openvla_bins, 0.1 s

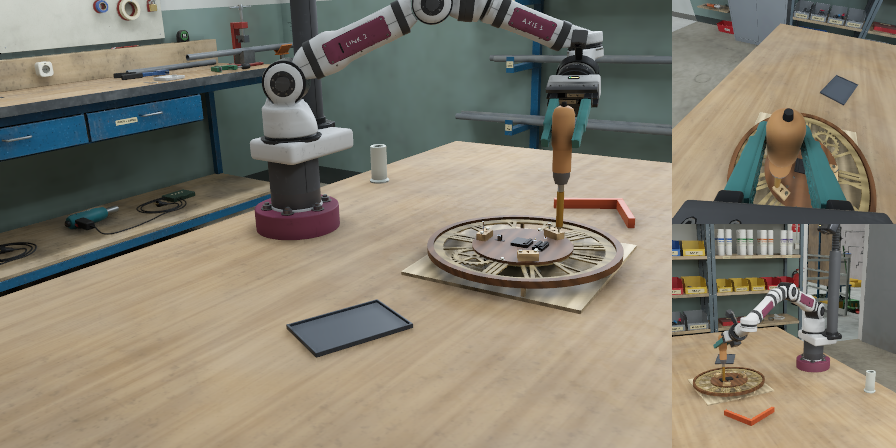R 354 -134 1054, -36 75 -56, -89 -9 46, 34. Camera 428, -6 -95 -31

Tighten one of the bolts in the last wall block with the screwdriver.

128 129 129 128 128 128 1
